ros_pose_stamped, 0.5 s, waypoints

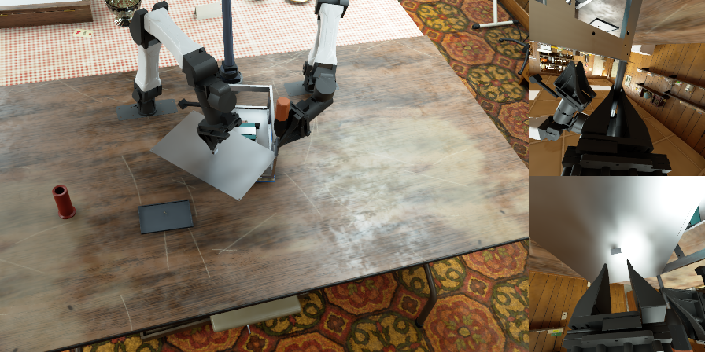R 399 -149 921, 32 26 -91, -66 75 -2, 32. L 443 30 927, 40 -88 -26, 91 42 0, 10. Camera 1401 -410 2071, -58 25 -78, 29 95 9
right_pose: {position: {x: 0.3987, y: -0.1489, z: 0.9205}, orientation: {x: -0.346, y: 0.915, z: 0.065, w: 0.199}}
right_gripper: {position: 0.0322}
left_pose: {position: {x: 0.4432, y: 0.0299, z: 0.9271}, orientation: {x: 0.428, y: 0.667, z: -0.331, w: 0.512}}
left_gripper: {position: 0.0104}

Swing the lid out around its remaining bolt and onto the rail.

right_pose: {position: {x: 0.3986, y: -0.1489, z: 0.9089}, orientation: {x: -0.347, y: 0.915, z: 0.065, w: 0.197}}
left_pose: {position: {x: 0.4432, y: 0.0297, z: 0.9270}, orientation: {x: 0.428, y: 0.667, z: -0.330, w: 0.513}}
left_gripper: {position: 0.0004}
